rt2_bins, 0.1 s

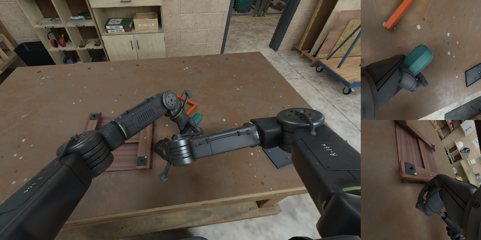R 430 12 40, 10 -12 -99, 74 68 -1, 0, tips 14 35 90, 16 45 91, 6 37 58, -8 35 51, -17 34 46. L 503 -144 69, -63 -71 -32, -45 0 89, 0, tips 13 -39 97, 19 -19 92, 6 -34 63, -8 -32 62, -19 -31 60. Base. Camera 132 -10 598, 65 -8 -76, -12 -99 0

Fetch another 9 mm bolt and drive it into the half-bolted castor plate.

0 129 127 128 128 128 128 255 128 128 128 128 128 128 128 128 128 128 128 128 128 128 128 128 128 128 128 128 128 255 128 128 128 128 128 128 128 128 128 128 128 128 128 128 128 128 128 128
